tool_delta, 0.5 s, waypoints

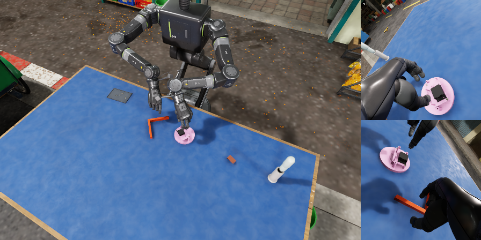R -136 977 798, 0 100 0, 13 0 -99, 32, tips 15 14 124, 15 79 125, 6 43 74, -10 40 66, -21 39 59. L -2 940 657, 0 100 -3, -46 3 89, 41, tips 15 -19 124, 24 -75 125, 6 -75 125, -10 -40 66, -21 -39 59. Base. Camera 1065, -1 81 59, 100 1 0

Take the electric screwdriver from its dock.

R501500460500500500501t500500500i500500500m500500499r500500499l500500500 L379500496500500500499t500500500i500501500m500501500r500500500l500500500 B500500500
